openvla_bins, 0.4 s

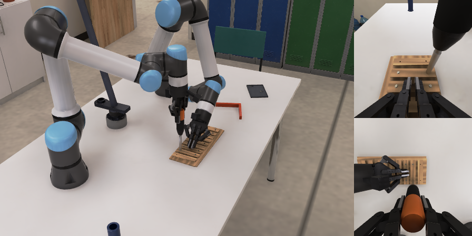R 11 -9 1598, 4 86 51, -47 46 -75, 32. L 67 110 1692, -35 90 -24, -88 -23 41, 8. Camera 1013, -2 -85 -52

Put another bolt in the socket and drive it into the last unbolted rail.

128 121 124 128 128 128 44 128 128 128 128 128 128 27
